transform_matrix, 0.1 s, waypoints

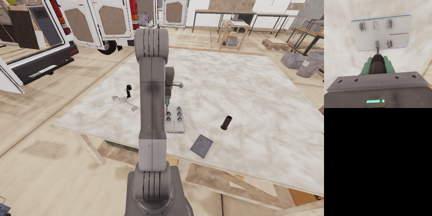R 589 -139 159, 0 0 -100, -98 17 0, 33. Base. Camera -86 -11 736, 73 -10 -68, -13 -99 0
matrix: -0.175 -0.985 -0.001 0.589 -0.985 0.175 0.004 -0.139 -0.004 0.002 -1.000 0.159; gripper: 0.033
base: 0.000 0.000 0.000

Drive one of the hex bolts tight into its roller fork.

matrix: -0.174 -0.985 0.003 0.589 -0.985 0.174 -0.012 -0.139 0.012 -0.005 -1.000 0.156; gripper: 0.023
